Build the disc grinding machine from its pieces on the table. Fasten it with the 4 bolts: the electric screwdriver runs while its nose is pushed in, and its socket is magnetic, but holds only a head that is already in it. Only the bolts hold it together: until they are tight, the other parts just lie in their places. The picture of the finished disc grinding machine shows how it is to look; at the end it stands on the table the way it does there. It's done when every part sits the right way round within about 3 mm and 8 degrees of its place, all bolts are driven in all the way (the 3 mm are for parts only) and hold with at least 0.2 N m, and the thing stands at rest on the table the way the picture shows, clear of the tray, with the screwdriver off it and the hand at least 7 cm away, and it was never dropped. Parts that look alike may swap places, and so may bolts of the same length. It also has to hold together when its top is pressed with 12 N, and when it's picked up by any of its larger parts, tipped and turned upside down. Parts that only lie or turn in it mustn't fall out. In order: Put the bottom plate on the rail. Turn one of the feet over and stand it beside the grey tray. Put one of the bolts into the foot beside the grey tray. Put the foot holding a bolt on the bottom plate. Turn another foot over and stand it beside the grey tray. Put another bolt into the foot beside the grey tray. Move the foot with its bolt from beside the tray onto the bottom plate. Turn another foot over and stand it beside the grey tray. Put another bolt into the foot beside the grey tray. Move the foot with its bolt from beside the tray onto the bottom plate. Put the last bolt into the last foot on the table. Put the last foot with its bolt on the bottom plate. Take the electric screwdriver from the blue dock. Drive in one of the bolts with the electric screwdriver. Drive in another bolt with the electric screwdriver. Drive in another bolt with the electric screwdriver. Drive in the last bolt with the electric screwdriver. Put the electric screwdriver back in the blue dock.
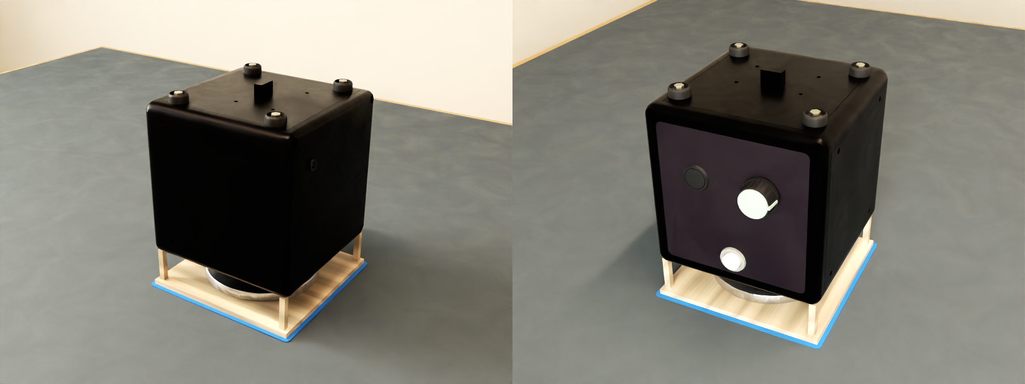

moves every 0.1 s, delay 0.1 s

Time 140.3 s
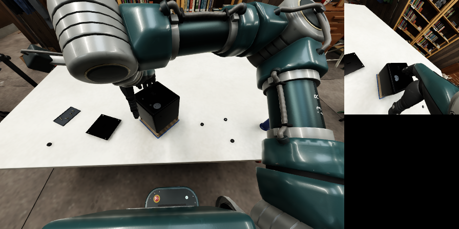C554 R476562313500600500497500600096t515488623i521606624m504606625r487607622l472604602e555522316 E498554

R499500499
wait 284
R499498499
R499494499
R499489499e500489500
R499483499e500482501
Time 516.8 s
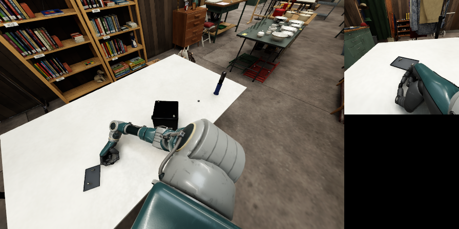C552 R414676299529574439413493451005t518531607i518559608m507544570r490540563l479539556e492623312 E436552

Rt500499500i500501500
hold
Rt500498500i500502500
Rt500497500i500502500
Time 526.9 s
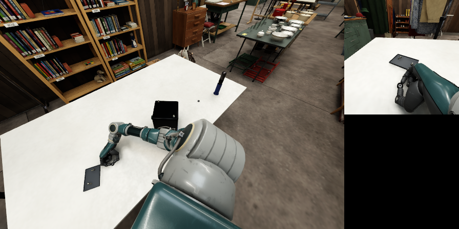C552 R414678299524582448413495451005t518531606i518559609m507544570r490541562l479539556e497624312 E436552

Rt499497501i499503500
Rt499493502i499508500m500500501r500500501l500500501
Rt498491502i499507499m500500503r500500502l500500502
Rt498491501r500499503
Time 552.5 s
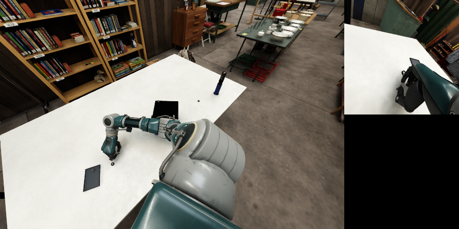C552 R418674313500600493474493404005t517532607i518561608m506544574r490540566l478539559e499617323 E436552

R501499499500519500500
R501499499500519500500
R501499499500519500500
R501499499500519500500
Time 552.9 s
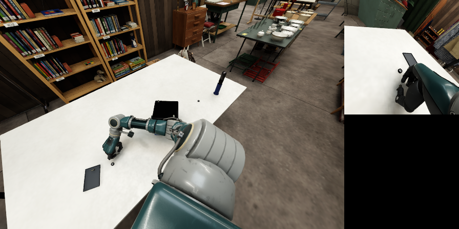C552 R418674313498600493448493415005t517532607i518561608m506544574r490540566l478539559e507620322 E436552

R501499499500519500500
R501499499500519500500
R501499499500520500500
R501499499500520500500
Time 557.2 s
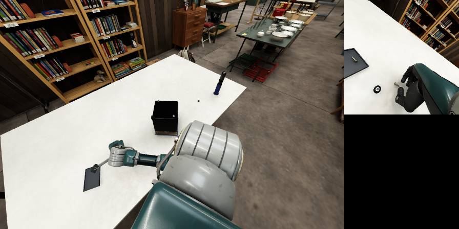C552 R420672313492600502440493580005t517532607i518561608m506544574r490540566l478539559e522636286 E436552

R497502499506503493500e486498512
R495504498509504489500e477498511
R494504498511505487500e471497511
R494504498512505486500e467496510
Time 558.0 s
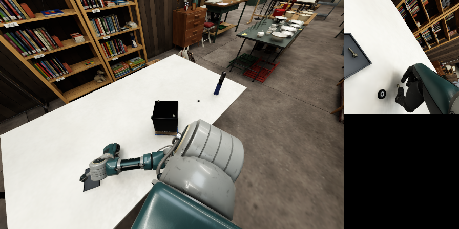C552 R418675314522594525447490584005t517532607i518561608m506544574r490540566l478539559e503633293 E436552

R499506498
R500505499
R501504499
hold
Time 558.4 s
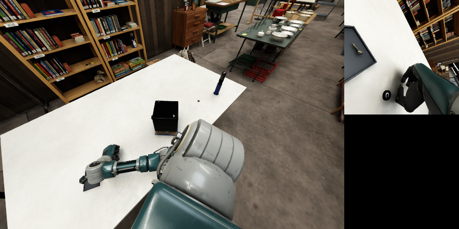C552 R417677314527592527448490585005t517532607i518561608m506544574r490540566l478539559e500633292 E436552

hold
Rt500502500i500497500
Rt500504500i500495500
hold
Rt501503501i501495500
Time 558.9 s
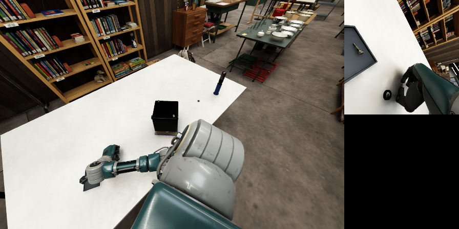C552 R417678313527592527448490585002t517534606i518559608m506544574r490540566l478539559e500633292 E436552

Ri501495500
Rt501499501i500498500
Rt501499499i500499499r500500499
R501502499t501502498i500497498m500500497r500500497l501500497
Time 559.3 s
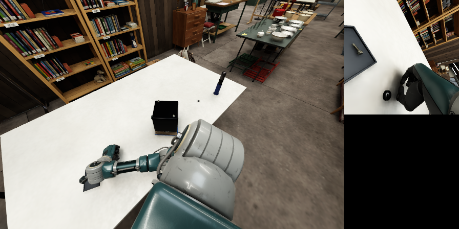C552 R417678314527592527448490585000t517536606i519556608m506544574r490540566l478539559e500633292 E436552

hold
Rt501504499i501496499m500500497r500500497
R501499499m500500497r500500497l501501498
R501487499m500500497l501500498
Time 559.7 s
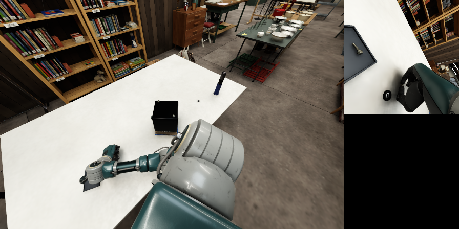C552 R417678314527592527448490585000t517536605i519555607m506544571r491540563l479539557e500633292 E436552

R500477499t501504498m500500497r500500497l500500498e498498507
R500480499i500496498m500500497r499500497l500500498
Rt500504498i500496498m500500497l500500498
Rt500503499m500500497r500501497l500501498
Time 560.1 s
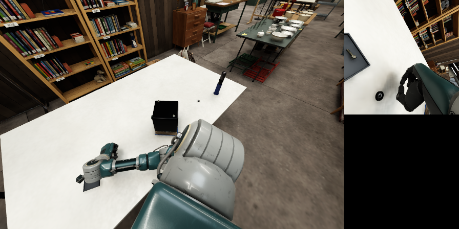C552 R417671314527592527448490585000t518537605i519554608m506544568r490540560l479539554e500632294 E436552

Rr500501499
Rm500501499r500502499
Rl500501500
Rt500504499
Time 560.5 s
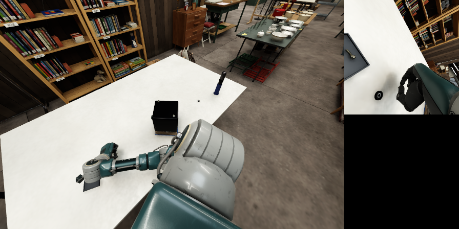C552 R417671314527592527448490585000t517537606i519553607m507544565r490541558l479540552e500632294 E436552

Rm500500501
Rr500500501
hold
Rt501503498
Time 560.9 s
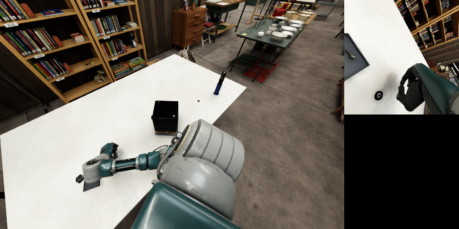C552 R417671314527592527448490585000t517538606i519553608m507544565r490542558l478541552e500632294 E436552

hold
hold
hold
hold
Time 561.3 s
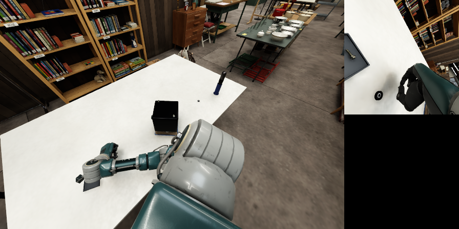C552 R417671314527592527448490585000t517538606i519553608m507544565r490542558l478541552e500632294 E436552

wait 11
R501499499500499500500
R501495498499495502500
R502492497497491505500t500502499i500498499
R502489497495487507500l500499501
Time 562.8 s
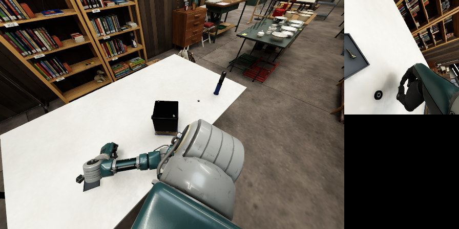C552 R418670313525593527445490583000t517538606i519553608m507544565r490542558l478541552e501633295 E436552

R502488497493484507500m500500501r500500501
R502488497493483507500t500501499
R502488497493483507500m500499502l501500501
R502488497492484507500r500499501l501500501
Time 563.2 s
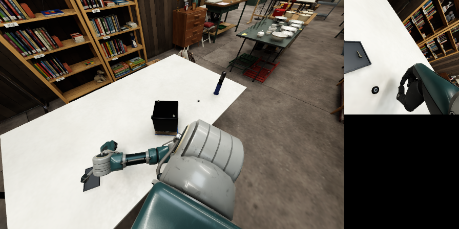C552 R417666312510597523429491570000t517538606i519554608m507544566r490542559l478540553e511632301 E436552

R501488497492484506500i500499500m500500502
R501489497491483505500r500499501l500500501
R500489497491483505500r500500501e518486526
R501490496491484505500l500500501
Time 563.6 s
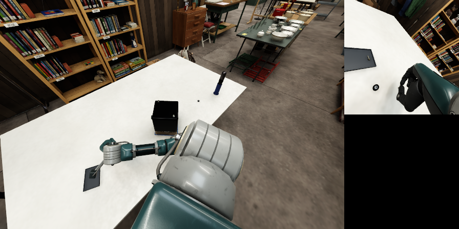C552 R417661311498599512415492552000t517537606i519554608m507544568r490541560l479540554e520629309 E436552

R500490496490484504500m500500501
R500492495490483503500t501501500i501498499
R499493495490483503500
R499495494490484502500i500498499
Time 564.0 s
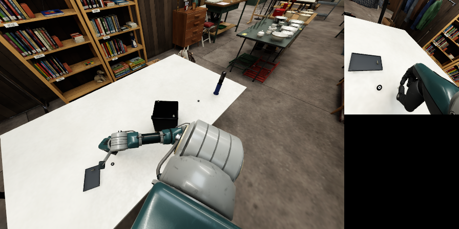C552 R417657309491600497405492531000t517537605i519554608m507544569r490541561l479540555e525622319 E436552

R498497492490484502500t500502500
R497500491490483501500
R497503491489483500500
R497506493489484500500
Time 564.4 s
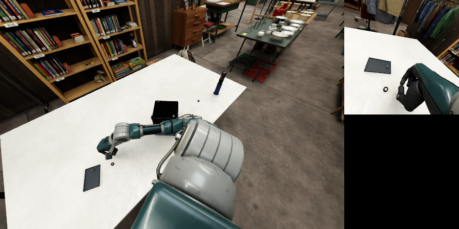C552 R416656305491598481401492508000t517537606i519553608m507544569r490541561l479540555e525616327 E436552

R498507494490484499500
R498508495490484499500
R497509495490484498500
R497511496490483497500t500502499
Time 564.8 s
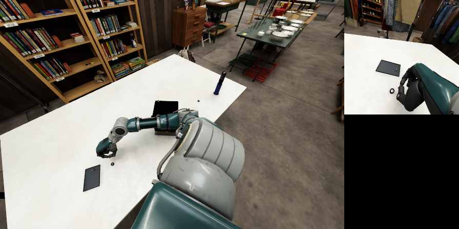C552 R415659302499594465401493486000t517538606i519553608m507544569r490541561l479540555e521612331 E436552

R497511497490483497500
R497511497490484497500
R497512497490484496500
R497513497491483495500
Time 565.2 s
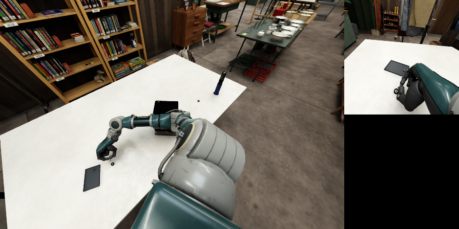C552 R414663301511588454406494466000t517538606i519553608m507544569r490541561l479540555e510613330 E436552

R497513497492483495500
R497512497493484495500
R498512496493485495500
R498509497495489495500
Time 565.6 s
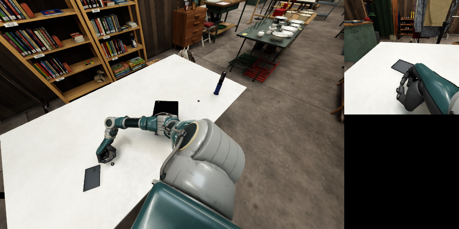C552 R414669300531579447418494443000t517538606i519553608m507544569r490541561l479540555e494614325 E436552

R499506498497492496500
hold
hold
hold
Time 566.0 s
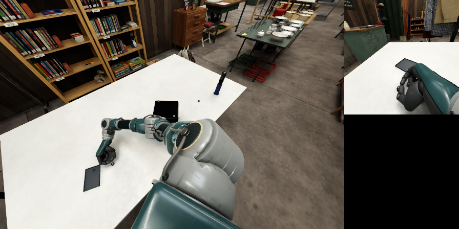C552 R414672299541574447426494433000t517538606i519553608m507544569r490541561l479540555e483612321 E436552

hold
hold
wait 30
R500501498
R499503498
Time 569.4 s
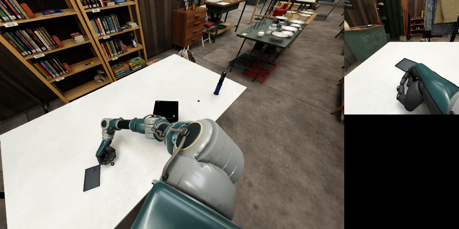C552 R413672300541574447426494433000t517538606i519553608m507544569r490541561l479540555e483612321 E436552

R499504498
R499504498
R500503498
R500502498
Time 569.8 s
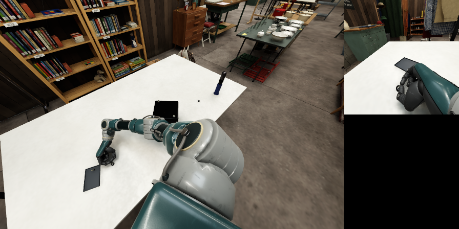C552 R413674299541574447426494434000t517538606i519553608m507544569r490541561l479540555e481612320 E436552

R500501499
R500501500
R499500501
R499500501500500501500
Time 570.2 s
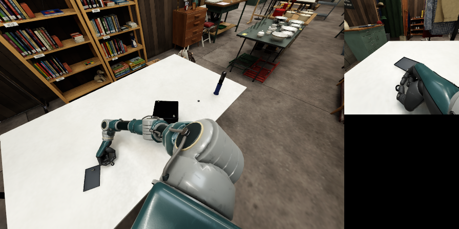C552 R413675299541574447426494434000t517538606i519553608m507544569r490541561l479540555e480611319 E436552

R500499499504500504500
R502498498508501507500
R503497498511501509500
R503497497512501511500
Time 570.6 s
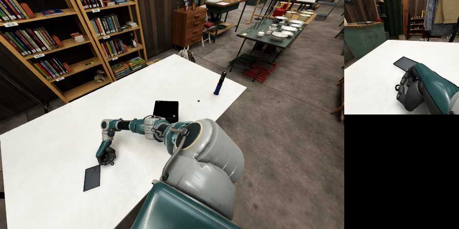C552 R412675300537579451426494433000t517538606i519553608m507544569r490541561l479540555e484612321 E436552

R503498495514501513500
R503498495514501513500
R504498496514501513500
R503499496513501512500t501502499
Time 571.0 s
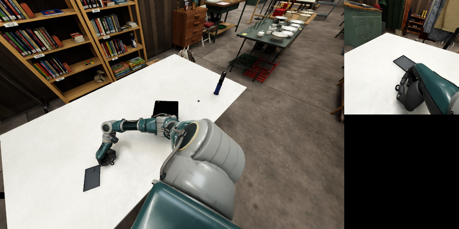C552 R412674299522592468426494433000t517538606i519553608m507544569r490541561l479540555e497614325 E436552

R503499496511501510500e519498507
R502499497508501508500
R501499498505501506500
R501500498503500503500
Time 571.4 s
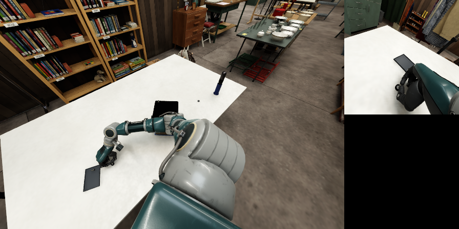C552 R413674299507598483426494433000t517538606i519553608m507544569r490541561l479540555e505614328 E436552

hold
hold
hold
hold
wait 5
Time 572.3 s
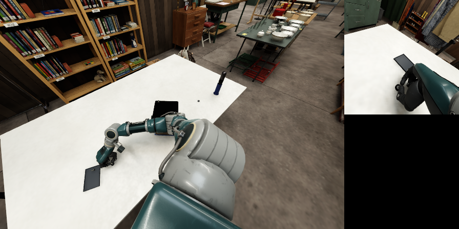C552 R413675299504599486426494433000t517538606i519553608m507544569r490541561l479540555e507614328 E436552

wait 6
R501500499t500501499i500499500
Rt500501500i500499500
Rt500499500i500501500
Rt500498500i500502500
Rt500497500i500503500
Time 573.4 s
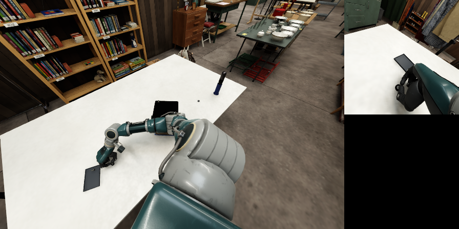C552 R413675299504599486426494433000t517537606i519554609m507544569r490541561l479540555e507614328 E436552

Rt500497500i499503500
Rt500493500i499508499m500500501r500500501l500500501
Rt500491501i499510499m500500502r500500502l500499502
Rt500494501r500499503l500499503
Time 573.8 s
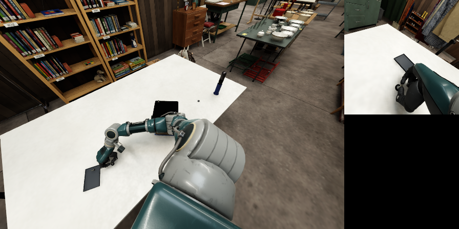C552 R413675299504599486426494433002t517533606i518558608m507544569r490541561l479540555e507614328 E436552

Rt500497500m500500504r500499503
Rr500500502
Rr500500502l500500501
R500500498
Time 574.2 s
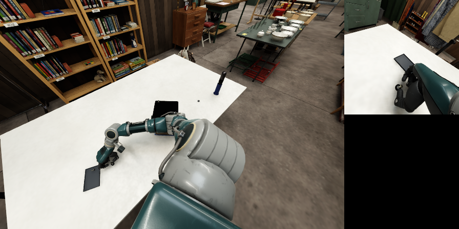C552 R413675299504599486426494433012t517527606i518566607m507544573r490540564l478539558e507614328 E436552

R501502497
R502504497l501500501
R503504498501500499500
R502502498
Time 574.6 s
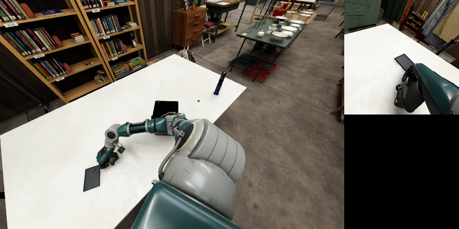C552 R413676298504599486426494433013t517527606i518566608m507544574r490540566l478539559e507615328 E436552

hold
hold
hold
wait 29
Re501505494
